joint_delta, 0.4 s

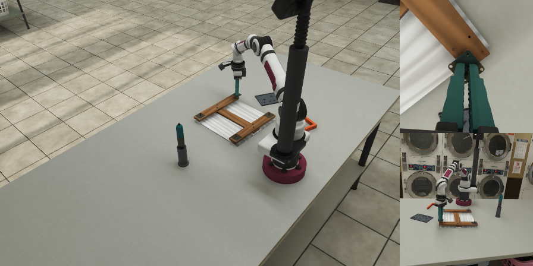R joints 31 59 61 -19 70 89, 454 -273 58, 0 1 -100, 65 -76 0, 5. Camera -442 906 975, 55 -55 -62, -73 -68 -5

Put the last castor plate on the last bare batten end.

R480524470492508520495
